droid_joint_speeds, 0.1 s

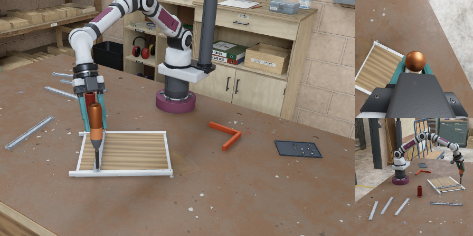R joints 2 48 65 11 66 -94, 571 80 169, 24 40 -88, 86 -51 0, 37. Camera 1260 739 690, -77 -44 -46, -52 85 6

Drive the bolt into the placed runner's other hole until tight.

[0.00, 0.01, 0.00, 0.01, -0.02, 0.00, 1.00]
